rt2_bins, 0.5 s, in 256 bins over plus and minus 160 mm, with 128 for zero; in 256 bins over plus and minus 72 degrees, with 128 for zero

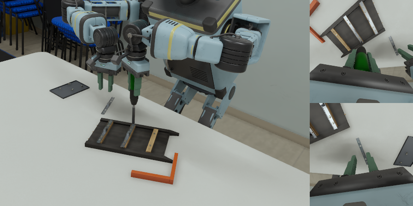R 455 -124 862, -1 0 -100, 36 -93 0, 30. L 487 54 933, 0 1 -100, -33 -94 -1, 31. Base. Camera 1243 707 1461, -70 -51 -50, -63 77 8

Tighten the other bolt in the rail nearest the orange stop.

0 128 128 128 128 128 128 186 128 129 124 128 128 128 255 128 128 128
